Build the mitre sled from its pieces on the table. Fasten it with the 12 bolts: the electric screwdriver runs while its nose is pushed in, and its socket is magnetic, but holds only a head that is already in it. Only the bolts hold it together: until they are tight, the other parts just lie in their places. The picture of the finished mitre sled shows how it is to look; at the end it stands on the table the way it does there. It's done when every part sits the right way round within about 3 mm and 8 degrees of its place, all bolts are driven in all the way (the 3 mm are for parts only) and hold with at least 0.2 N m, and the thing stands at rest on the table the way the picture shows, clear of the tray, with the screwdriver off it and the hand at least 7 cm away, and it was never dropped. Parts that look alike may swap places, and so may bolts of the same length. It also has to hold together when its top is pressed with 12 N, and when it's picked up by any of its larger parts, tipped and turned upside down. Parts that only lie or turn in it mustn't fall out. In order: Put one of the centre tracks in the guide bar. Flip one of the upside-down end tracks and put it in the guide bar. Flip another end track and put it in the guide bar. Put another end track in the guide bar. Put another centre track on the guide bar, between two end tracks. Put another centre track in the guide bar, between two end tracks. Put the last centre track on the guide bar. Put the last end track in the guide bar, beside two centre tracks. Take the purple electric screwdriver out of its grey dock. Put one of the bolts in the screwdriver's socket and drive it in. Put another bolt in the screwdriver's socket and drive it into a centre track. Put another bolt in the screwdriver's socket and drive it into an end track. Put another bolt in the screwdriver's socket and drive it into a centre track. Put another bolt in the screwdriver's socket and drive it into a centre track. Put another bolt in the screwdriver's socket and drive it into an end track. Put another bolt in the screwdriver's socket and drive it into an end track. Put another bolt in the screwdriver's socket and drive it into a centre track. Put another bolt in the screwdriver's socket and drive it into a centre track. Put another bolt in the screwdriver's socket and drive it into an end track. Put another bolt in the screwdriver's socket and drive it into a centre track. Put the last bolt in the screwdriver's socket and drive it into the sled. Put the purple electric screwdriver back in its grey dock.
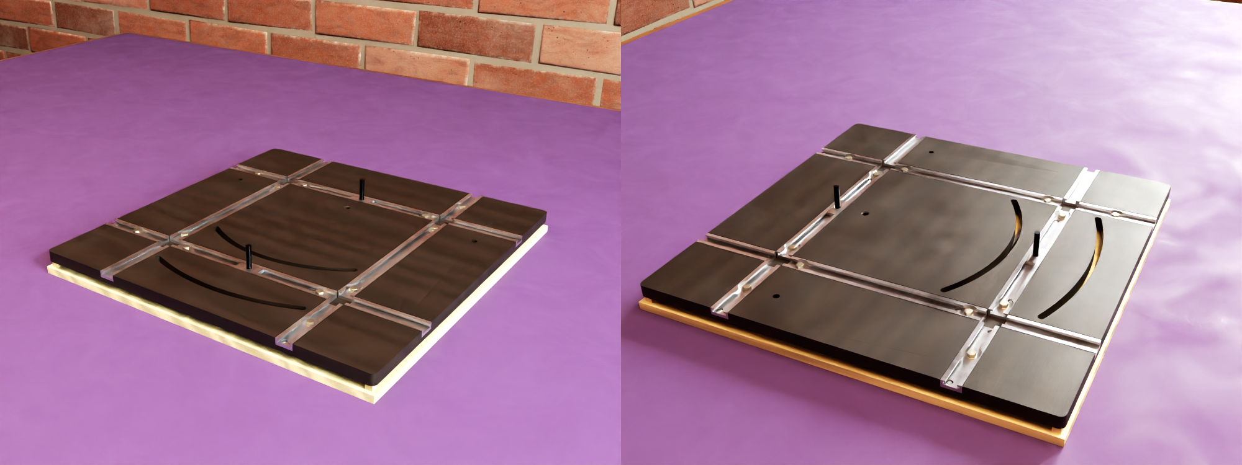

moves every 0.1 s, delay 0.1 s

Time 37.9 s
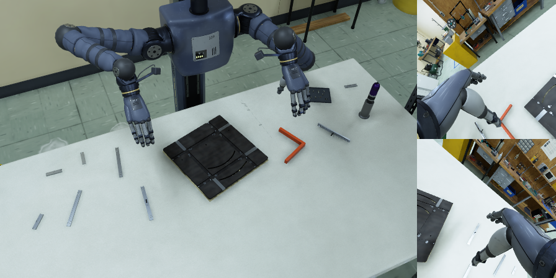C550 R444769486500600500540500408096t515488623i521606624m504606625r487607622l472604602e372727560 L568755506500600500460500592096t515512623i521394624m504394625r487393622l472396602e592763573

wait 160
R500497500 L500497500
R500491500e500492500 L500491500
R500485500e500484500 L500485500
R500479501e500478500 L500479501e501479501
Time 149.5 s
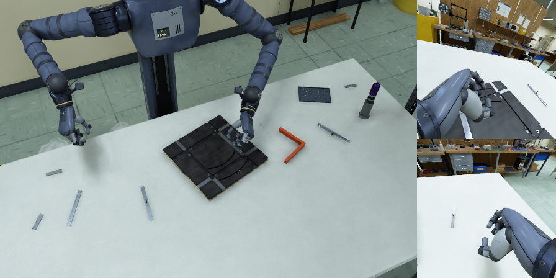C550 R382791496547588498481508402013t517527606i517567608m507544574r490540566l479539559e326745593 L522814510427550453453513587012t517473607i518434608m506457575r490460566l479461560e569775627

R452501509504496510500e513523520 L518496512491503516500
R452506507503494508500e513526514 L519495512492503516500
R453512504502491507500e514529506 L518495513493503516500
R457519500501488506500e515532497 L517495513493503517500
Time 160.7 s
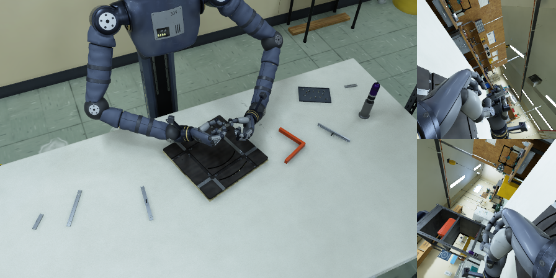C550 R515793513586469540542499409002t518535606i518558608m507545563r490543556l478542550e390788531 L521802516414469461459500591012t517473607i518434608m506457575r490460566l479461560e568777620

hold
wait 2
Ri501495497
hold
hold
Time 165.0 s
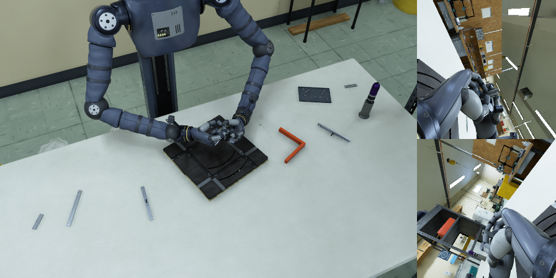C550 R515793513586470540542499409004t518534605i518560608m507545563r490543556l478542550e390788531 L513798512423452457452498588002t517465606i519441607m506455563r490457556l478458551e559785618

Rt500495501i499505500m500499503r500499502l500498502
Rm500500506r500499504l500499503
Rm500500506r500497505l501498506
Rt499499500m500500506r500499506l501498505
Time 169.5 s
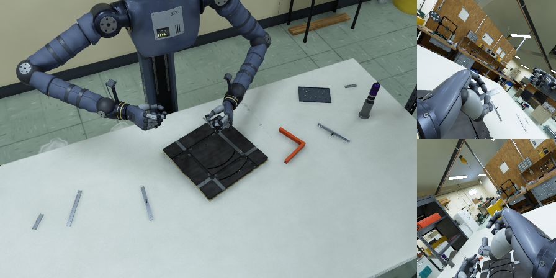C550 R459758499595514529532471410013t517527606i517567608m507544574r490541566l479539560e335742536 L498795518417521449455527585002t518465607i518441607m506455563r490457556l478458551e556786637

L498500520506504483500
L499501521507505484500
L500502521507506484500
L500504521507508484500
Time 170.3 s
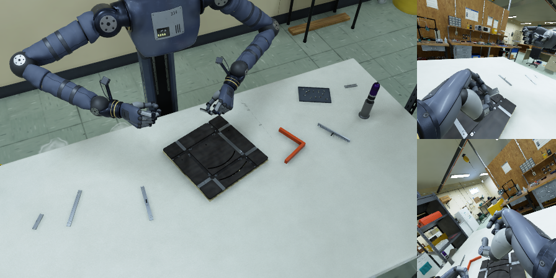C550 R458756498594514530533470411013t517527606i517567608m507544574r490541566l479539560e334740536 L498799537430567474486524596002t518465607i518441607m506455563r490457556l478458551e570771641

L503509517506513488500
L503510515505514488500
L503512513505515489500
L502514512504515490500
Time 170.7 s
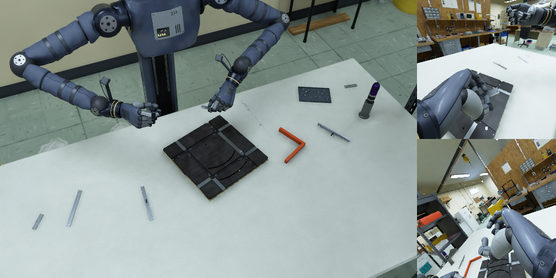C550 R458756498594514530533470411013t517527606i517567608m507544574r490541566l479539560e334740536 L499804545441580492509516598002t518465607i518441607m506455563r490457556l478458551e577762636

L503515510503516490500
L503516508503516491500
L502516506502517491500
L502518504501518492500
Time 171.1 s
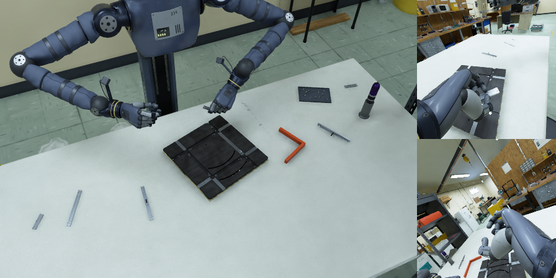C550 R458756498594514530533470411013t517527606i517567608m507544574r490541566l479539560e334740536 L501811549453588509534508594002t518465607i518441607m506455563r490457556l478458551e579760630

L502519502501518492500
L502519501500517493500
L502519499499517494500
L501521498498517494500
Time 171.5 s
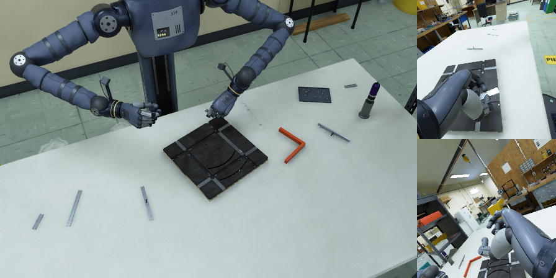C550 R458756498594514530533470411013t517527606i517567608m507544574r490541566l479539560e334740536 L502819551467592521558502581002t518465607i518441607m506455563r490457556l478458551e578763623

L500522498497517495500
L499522498498514496500
L499521498498510497500
L499518498499506498500
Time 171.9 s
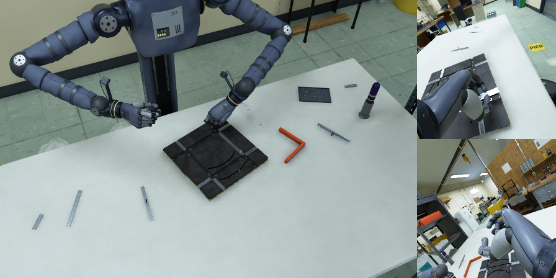C550 R458756498594514530533470411013t517527606i517567608m507544574r490541566l479539560e334740536 L503829550479595524575500566002t518465607i518441607m506455563r490457556l478458551e575767616

L500513499
L500507500
hold
hold
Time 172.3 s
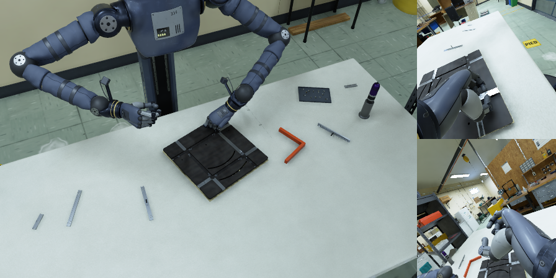C550 R458756498594514530533470411013t517527606i517567608m507544574r490541566l479539560e334740536 L503834549481595524577500563002t518465607i518441607m506455563r490457556l478458551e574768616

L500500500
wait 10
L501500500501500500500t500495497i501505498
L501502500503501501500i501504498
L501503500505501501500t500496497
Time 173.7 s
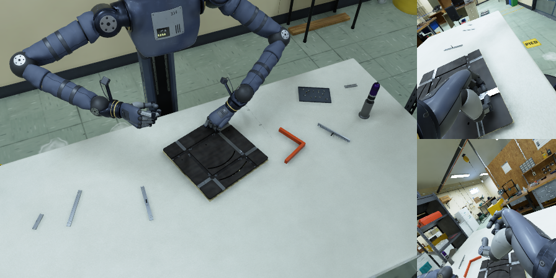C550 R458756498594514530533470411013t517527606i517567608m507544574r490541566l479539560e334740536 L503834549480595525577499563002t518465607i518441607m506455563r490457556l478458551e573769615

L501504500508502501500t500496498m500500501l500500501
L501505500508502501500i500503498r500500501
L501505500506502501500l500501501
L500504501m500500501
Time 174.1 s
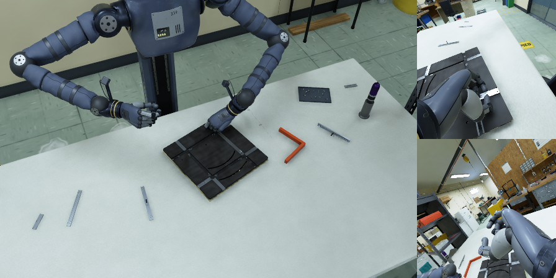C550 R458756498594514530533470411013t517527606i517567608m507544574r490541566l479539560e334740536 L503836550480591535579494561002t518465607i518441607m506455563r490457557l478458551e572770611

L499502500l501501501
L499502499t500495498i501504499
L499502499i501505498m500500499l500499500
L498502499r500500499l500499499
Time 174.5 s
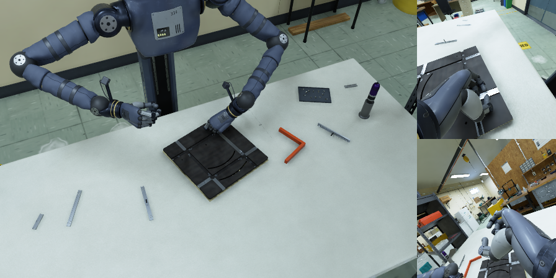C550 R458756498594514530533470411013t517527606i517567608m507544574r490541566l479539560e334740536 L503836550479591537580494560002t518465606i518441607m506455564r490457557l479459552e571770610

L498502498499500501500t500495498
L498502498
L499501499499500502500i500504498
L499501499498500502500t500496498i500502499
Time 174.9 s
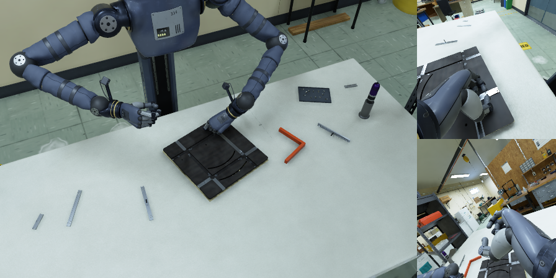C550 R458756498594514530533470411013t517527606i517567608m507544574r490541566l479539560e334740536 L503837549478591536580495560002t518466607i519442607m506455563r490457556l478458551e571771610

L499501500497500503500m500500501
L499501500497500504500r500500501l500501501
L500501500i501503499
L500501500499500502500t499497499i500502499
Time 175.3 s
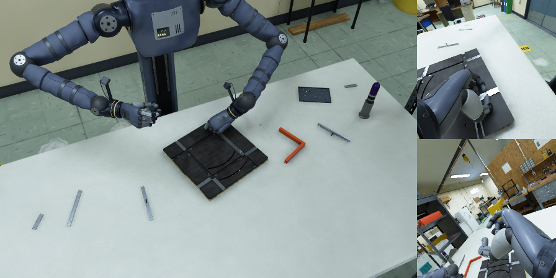C550 R458756498594514530533470411013t517527606i517567608m507544574r490541566l479539560e334740536 L502837549474591533580501560002t518466606i518442607m506455564r490457557l478459552e571771612

L500501501t500499500i500501500r500500499l500499499
Lt500501500i500499500m500500499
Lt500503501i500497500
Lt500504501i500496500
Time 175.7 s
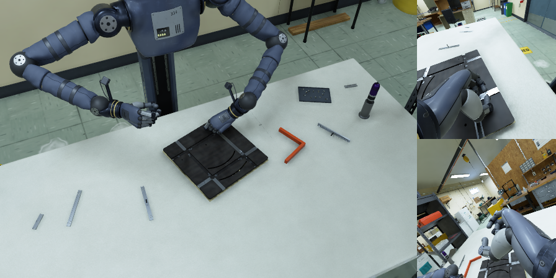C550 R457756498594514530533470411013t517527606i517567608m507544574r490541566l479539560e334740536 L502837549473591532580502560003t518466606i518441607m506455564r490457556l478458551e571771613

L500501501t500504501
Lt500504501
hold
Lt499503501
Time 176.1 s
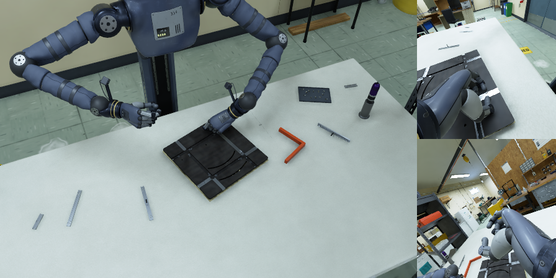C550 R457756498594514530533470411013t517527606i517567608m507544574r490541566l479539560e334740536 L502837549473591532580502560007t519469606i518438607m506455563r490457556l478458551e571771613

hold
L501502500500500499500
hold
L500502500501500499500i499499500m500500501r500500501l500500501
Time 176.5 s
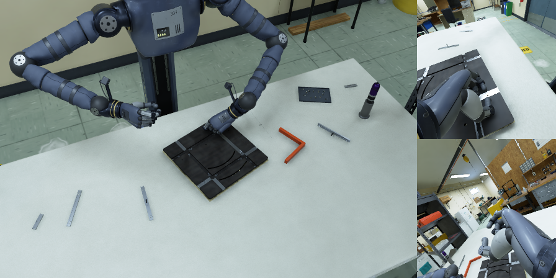C550 R457756498594514530533470411013t517527606i517567608m507544574r490541566l479539560e334740536 L503837549474591532580501560009t518471606i518438607m506455563r490457556l478458551e571771613

Ll500501501
hold
Lm500500501
Lt499500501l501500501
Lm500501501r500501501
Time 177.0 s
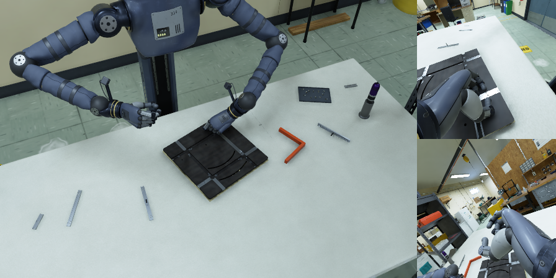C550 R457756498594514530533470411013t517527606i517567608m507544574r490541566l479539560e334740536 L503837549475591533580500560009t518471606i518437607m506456565r490458558l479459553e571771612

hold
Lt499499500m500500501
L500500501t499499501
L500497501m500500501r500500501l500501501
L500489500500500499500
L500482500499500498500t500505500i500496500m500501503r500500503l500501502
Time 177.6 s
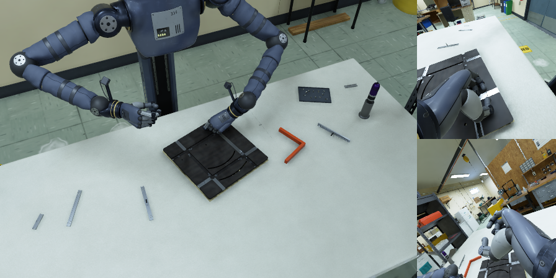C550 R458756498594514530533470411013t517527606i517567608m507544574r490541566l479539560e334740536 L503835549475591533580500560008t517470607i518437607m506456566r490458559l479460553e572770613

L503481501497500495500t499512500i498487500m500500505r500501504l500501504
L507484503494501490500t497517507i497480510m500500506r500501505l500501504
L511488505493502486500t498518514i498479518m500500505r500501504l500501504
L513492506492502484500t500517516r500501503
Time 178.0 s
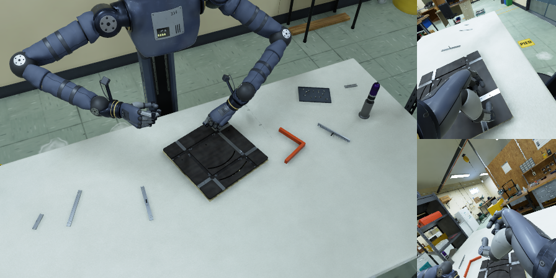C550 R458756498594514530533470411013t517527606i517567608m507544574r490541566l479539560e334740536 L506828550489596526580493559034t515486614i515416618m506457572r490459564l479461558e575765614

L514495506491502484500t501513510m500500502
L513496506491502484500t501507504i500497501l500500501
L510497505493501487500r500500501
L507498503496501491500
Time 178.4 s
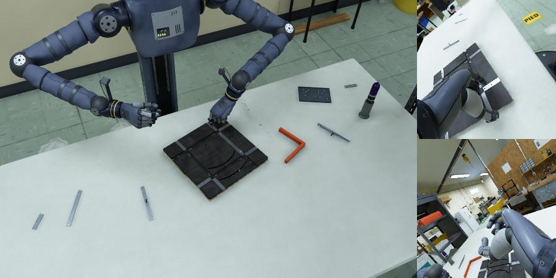C550 R458756498594514530533470411013t517527606i517567608m507544574r490541566l479539560e334740536 L512826552511598514579482559050t516498624i515409625m506457574r490460566l479461559e578762617

L504500502498501495500t499500500
L502502501
L500506501500500499500
L500509500
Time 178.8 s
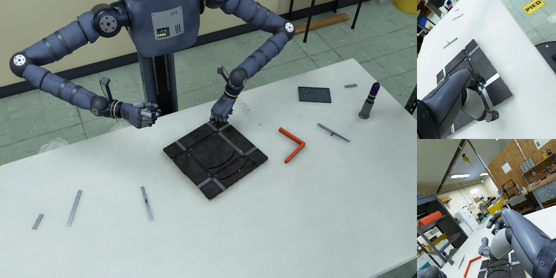C550 R458756498594514530533470411013t517527606i517567608m507544574r490541566l479539560e334740536 L514827553516598512578480559051t515498624i515408625m506457574r490460566l479461560e578762618

L500508500
L500507500
L500505500
L500504500
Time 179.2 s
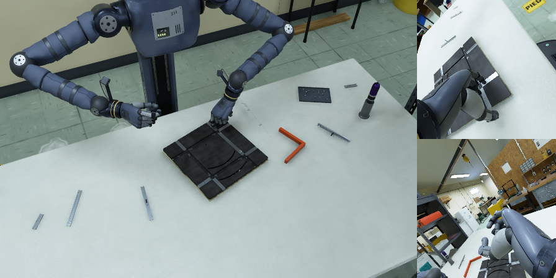C550 R458756498594514530533470411013t517527606i517567608m507544574r490541566l479539560e334740536 L514830553516598513578479559051t515498624i515408625m506457574r490460566l479461560e577763618

hold
L500502501
Li500498501
L501502501
hold
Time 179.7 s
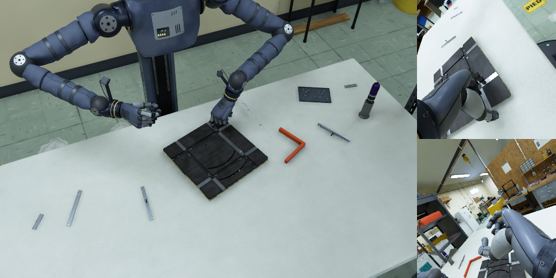C550 R457756498594514530533470411013t517527606i517567608m507544574r490540566l478539560e334740536 L513831553516598512578480559050t515498624i515409626m506457574r490460566l478461560e577763618

Li501498500
hold
Li501498499
hold
hold
hold
hold
hold
hold
Li501498500
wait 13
Li500497500
hold
hold
hold
hold
hold
hold
hold
hold
hold
hold
hold
hold
R501501496500501501500 L500501500
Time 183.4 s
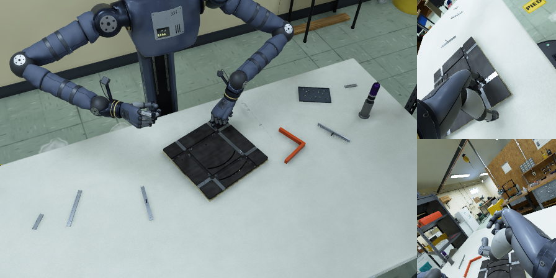C550 R458756498594514530533470411013t517527606i517567608m507544574r490540566l479539560e334740536 L514831553516598512578480559051t515498624i515408626m506457574r490460566l479461560e577763618

R503503490499503501500 L500498500i501497500
R505507481499507502500 L501491500501499500500t500496497i500506494
R505512471500511504500 L504482499500497500500t501490491i500511487
R501513469500513505500e510542511 L508479498500494500500t500487483i500513483
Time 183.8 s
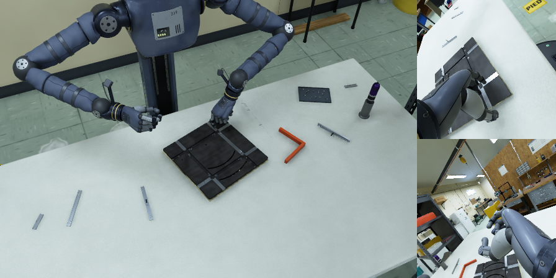C550 R459759490596518521525470408013t517527606i517567608m507544574r490540566l479539560e337748537 L514827553516598513577480561043t516493622i515415620m506457574r490460566l479461560e578762619

R497510476501511505500 L510482499501492501500i501511487
R492509481501509505500 L511485499501491501500t500490490i501511494
R485511480502510505500 L513487500500489501500t501490497i501511499
R479511477503513507500 L517490499500486502500t502490499i501505500
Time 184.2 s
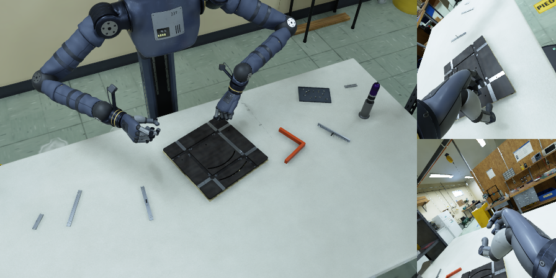C550 R456764480597525507513473405013t517527606i517567608m507544574r490540566l479539560e344772548 L519820552512598515568481571022t516480607i517429608m506457574r490460566l479461560e580758622

R474511476504515509500 L520493498500484502500t501498500i501505500e506487513
R471511477505515509500 L523496498500482502500
R470510479506515509500 L524498498500481502500t499502500i500502500
R468509481506515510500 L523500499500482502500t500497500
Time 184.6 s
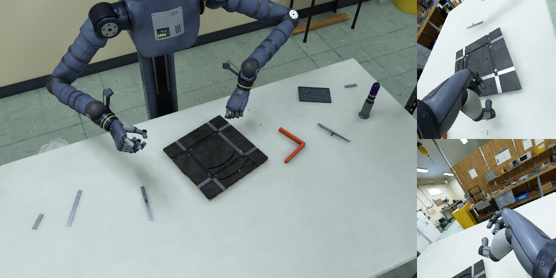C550 R444769469592538488495481402013t517527606i517567608m507544574r490540566l479539560e350782556 L528818552505598517548482586017t517477607i518433608m506457574r490460566l479461560e583753629

R466508482506515510500 L522500499500482502500
R465509484506514509500 L522500499500481502500t500499499i500502499
R464511486507514509500 L523500499500481502500t500497498i501505498m500500498r500499498l500500499
R464512487508515509500 L524500499499482501500t500495497i501507497m500500497r500500497l501500497
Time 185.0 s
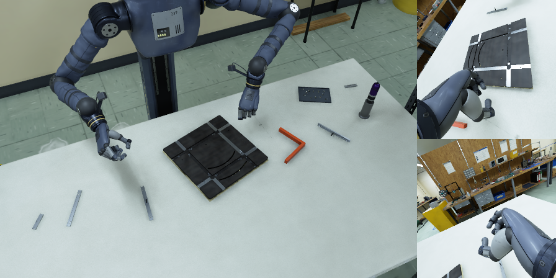C550 R428775461581552474476489404013t517527606i517567608m507544574r490540566l479539560e351783559 L538818552497598518522484596013t517474606i518435607m506457574r490460566l479461559e583749635

R464512488508515509500 L523500499499482501500t501495498m500500497
R465511489507514509500 L522500498499482501500t500501502i499496502m500500502r500500502l500500501
R466512489507514509500 L522500499499482502500t500503502m500500502r500500502l500500502
R465513489508515508500 L523499498498482502500t500503502m500500502
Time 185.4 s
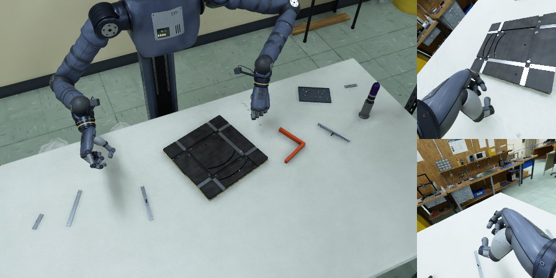C550 R412780456567565464457495410013t517527606i517567608m507544574r490540566l479539560e351783559 L548818551490598514496485599011t517472606i518435607m506457573r491460565l479461559e584746639

R465514489508515507500 L523500499499481501500m500500501l500500501
R465515490508515507500e499496494 L522500499499481501500
R465516491508515507500 L522500500498482501500
R465517492508516507500 L522499499498482501500
